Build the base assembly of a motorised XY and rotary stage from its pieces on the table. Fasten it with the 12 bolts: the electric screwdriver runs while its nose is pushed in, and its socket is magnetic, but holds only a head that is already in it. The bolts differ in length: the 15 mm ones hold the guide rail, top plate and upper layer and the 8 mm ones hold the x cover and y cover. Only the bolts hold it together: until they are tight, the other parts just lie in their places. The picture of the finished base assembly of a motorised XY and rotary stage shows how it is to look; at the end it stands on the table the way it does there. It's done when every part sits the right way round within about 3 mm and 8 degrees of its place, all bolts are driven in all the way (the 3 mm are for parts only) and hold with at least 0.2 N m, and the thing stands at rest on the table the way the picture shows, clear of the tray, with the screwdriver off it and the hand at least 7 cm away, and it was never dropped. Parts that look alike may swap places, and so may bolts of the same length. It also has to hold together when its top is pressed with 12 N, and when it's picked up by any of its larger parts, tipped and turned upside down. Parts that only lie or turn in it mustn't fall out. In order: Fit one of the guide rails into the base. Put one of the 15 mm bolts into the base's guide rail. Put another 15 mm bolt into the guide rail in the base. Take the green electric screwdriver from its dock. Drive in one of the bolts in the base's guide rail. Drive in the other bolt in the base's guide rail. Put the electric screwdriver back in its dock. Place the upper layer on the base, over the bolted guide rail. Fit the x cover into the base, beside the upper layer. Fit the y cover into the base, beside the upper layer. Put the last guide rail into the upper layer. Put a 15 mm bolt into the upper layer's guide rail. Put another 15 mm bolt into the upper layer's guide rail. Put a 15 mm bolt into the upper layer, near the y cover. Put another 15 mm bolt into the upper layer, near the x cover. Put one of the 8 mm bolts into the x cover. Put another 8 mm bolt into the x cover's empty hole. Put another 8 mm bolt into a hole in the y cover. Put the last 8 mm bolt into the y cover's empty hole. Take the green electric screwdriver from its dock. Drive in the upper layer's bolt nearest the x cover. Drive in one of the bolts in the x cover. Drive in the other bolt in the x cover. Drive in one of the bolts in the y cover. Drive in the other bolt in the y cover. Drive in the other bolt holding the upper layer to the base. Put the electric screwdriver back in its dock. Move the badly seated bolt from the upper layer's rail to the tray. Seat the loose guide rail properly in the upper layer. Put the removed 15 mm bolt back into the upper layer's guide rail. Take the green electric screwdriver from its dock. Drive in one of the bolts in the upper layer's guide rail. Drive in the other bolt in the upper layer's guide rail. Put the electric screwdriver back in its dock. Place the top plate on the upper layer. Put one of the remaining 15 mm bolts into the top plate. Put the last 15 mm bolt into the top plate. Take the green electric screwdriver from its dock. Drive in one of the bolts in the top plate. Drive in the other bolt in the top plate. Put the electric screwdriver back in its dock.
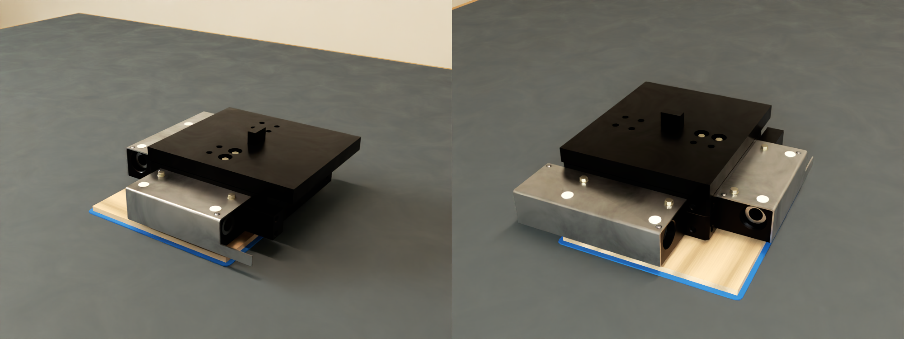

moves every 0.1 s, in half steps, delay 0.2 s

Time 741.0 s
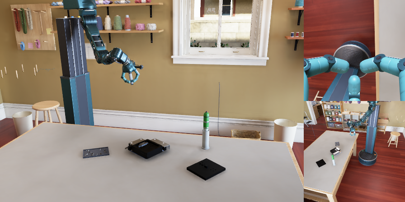C518 R463617716511598518421519442019t500482636i516509637m484509636e412576751

R466502469501510502500 B541497436
R465502472501510502500 B546497429
R468502479500508500500 B549496425
R473500486500506500500 B552496421
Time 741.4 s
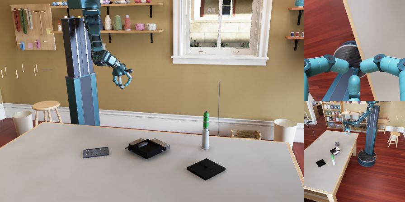C518 R450617689514598515410519460019t500482636i516509637m484509636e409576735

R476500492500506500500 B553496418
R483500494 B554496418
B552496419
B551496421
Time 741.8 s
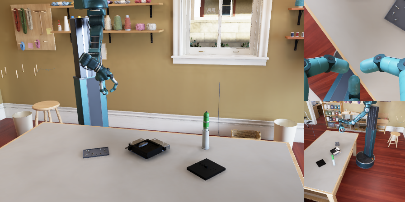C518 R430617659518598511403519486019t500482636i516509637m484509636e403575715

R503498502 B548496426
R511498502500498500500 B544497433
R521500502500494500500 B538497442
R530500501500492500500 B533498450
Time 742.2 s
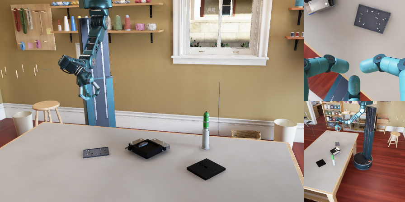C518 R408618635520598507402519509019t500482636i516509637m484509636e395575696

R537498500500492500500 B526498462
R545496500500490500500 B518499474
R549498500500490500500 B510499484
R550498502498490499500
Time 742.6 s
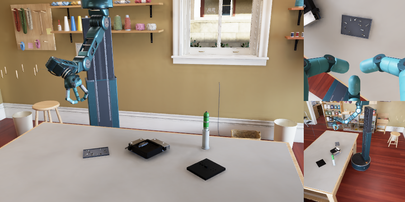C518 R398618622521598505404519519019t500482636i516509637m484509636e391575684

R543498504498492499500
R532498504500494500500
R516498501500496500500
R507500498
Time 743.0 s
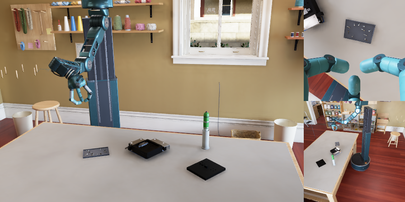C518 R405618619520598506403519515019t500482636i516509637m484509636e395576681

R503502497
R503502499
R504500501
hold
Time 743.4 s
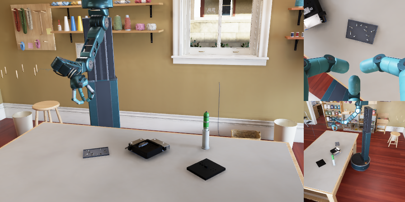C518 R407618619520598506403519514019t500482636i516509637m484509636e396576681

R502498501500498500500
R500500500500500500500 B500500500
hold
hold
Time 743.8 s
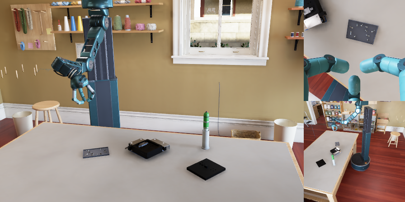C518 R407618619520598506403519513019t500482636i516509637m484509636e396576681

hold
hold
hold
hold
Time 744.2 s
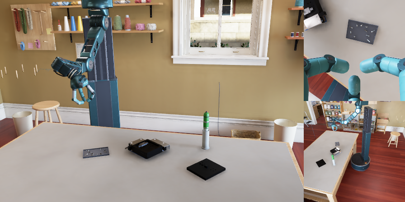C518 R407618619520598506403519514019t500482636i516509637m484509636e396576681

hold
R500504500
R500514500e500512500
R500524500e500526500
R500534500e500538500
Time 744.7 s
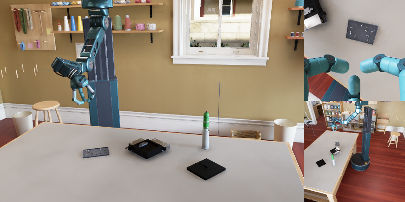C518 R407618619520598506403519514019t500482636i516509637m484509636e396576681

R501542498e500544500
R500552500e500554500
R500560500e500562500
R500566500e500570500
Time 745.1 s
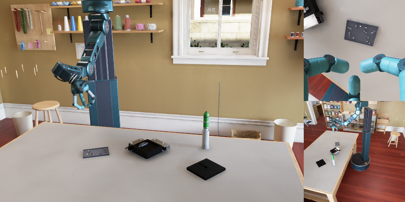C518 R407626619520598506403519514019t500482636i516509637m484509636e396583681

R500572500e499580497
R500574500e499590496
R500578500e498600493
R501578498e497608491
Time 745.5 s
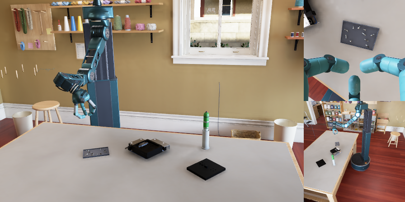C518 R407640619520598505403519514019t500482636i516509637m484509636e396594682

R501578498e497618489
R499574497e496624486
R499570497e495630484
R499564496e494632481
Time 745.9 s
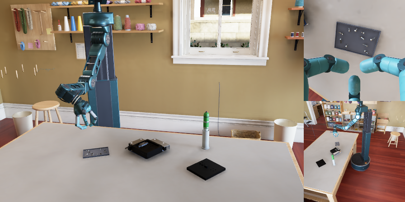C518 R407656620520598504403519514019t500482636i516509637m484509636e396605683

R499556496e494632479
R499548496e495628477
R499540496e493622477
R499530496e493612477
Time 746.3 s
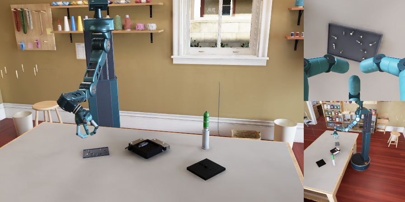C518 R407669620520598504403519514019t500482636i516509637m484509636e396616684

R497518495e493596477
Re494580479
R499502497e495562482
Re497546484
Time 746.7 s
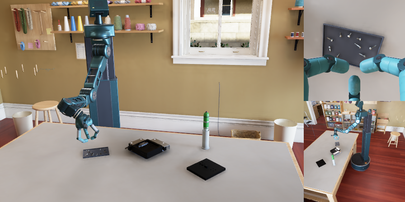C518 R407675620520598504403519514019t500482636i516509637m484509636e396626683

R501500498e497530489
hold
hold
hold
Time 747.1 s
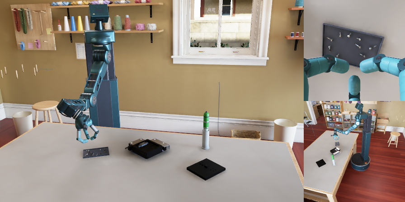C518 R407675619520598506403519514019t500482636i516509637m484509636e396633681

hold
R502514501
R504532501
R508552502502498501500
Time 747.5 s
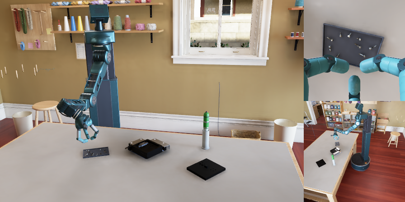C518 R407675619520598506403519514019t500482636i516509637m484509636e396633681

R510566501
R508566501500498500500
R504554499
R503534499
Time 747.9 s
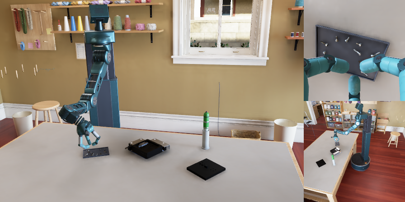C518 R409686620520598507403519513019t500482636i516509637m484509636e397634681

R500516500
hold
hold
hold
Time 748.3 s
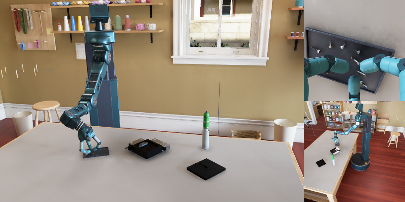C518 R409692620520598507403519512019t500482636i516509637m484509636e397634681

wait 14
Rt500502500i498499500m501499500
R501502498t500501500i499499500
R499508496t500503499i496498498m503498498
R499512496t500504498i496498497m504497497
R499514497
R499514497i497499499m503498499
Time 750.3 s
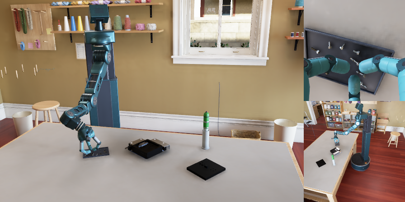C518 R409693619520598507403519512016t500484636i514508636m486508636e397634681

R501512498t500501500
R500508500t500501500
Rt500502500i498499500m501499500
hold
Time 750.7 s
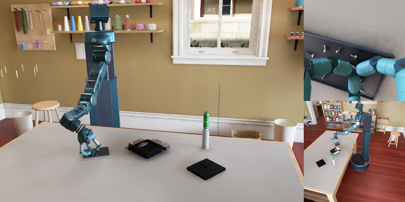C518 R409695619520598507403519512008t500487635i511506634m490506634e397633680

Rt500502500m502499500
Rt500498502i502501503m498501503
hold
R500502500i502501502
R500504500
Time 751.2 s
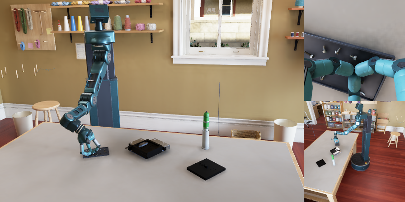C518 R409696619520598507403519512005t500489635i509505635m491505635e397633680

hold
Ri501501500
hold
R500504500t500504500i497498500m503498500
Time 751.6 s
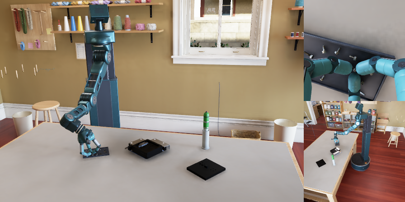C518 R409696619520598507403519512009t500487636i511506636m489506636e397633680

Rt500505500m504498500
R500502500t500505500m504498500
Rt500504501i501500500m501500500
Rt500504501
Rt500500499i497498498m503498498
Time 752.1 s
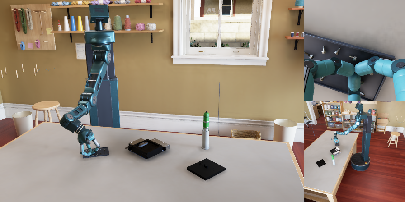C518 R409696619520598507403519512002t500492636i509505637m491505637e396633680

Rt500500499i495497497m506497496
hold
R502502501t500501499i495497497
hold
